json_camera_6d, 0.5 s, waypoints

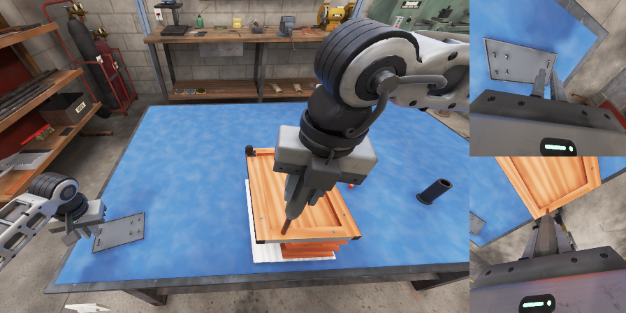R 111 65 314, 0 71 71, 98 15 -15, 29. L -415 222 541, -13 73 67, -94 13 -32, 12. Base. Head 0 45. Camera 1362, 0 -71 -71
{"right": {"position": [0.111, 0.065, 0.314], "rotation": [0.212, -0.691, 0.691, 0.977, 0.150, -0.150], "gripper": 0.029}, "left": {"position": [-0.415, 0.222, 0.541], "rotation": [0.319, 0.669, -0.671, -0.939, 0.127, -0.320], "gripper": 0.012}, "base": [0.000, 0.000, 0.000], "head": [-0.001, 0.785]}

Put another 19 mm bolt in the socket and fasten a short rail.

{"right": {"position": [0.111, 0.068, 0.317], "rotation": [0.212, -0.692, 0.690, 0.977, 0.154, -0.146], "gripper": 0.000}, "left": {"position": [-0.415, 0.222, 0.541], "rotation": [0.319, 0.669, -0.671, -0.939, 0.126, -0.321], "gripper": 0.012}, "base": [0.000, 0.000, 0.000], "head": [-0.003, 0.785]}
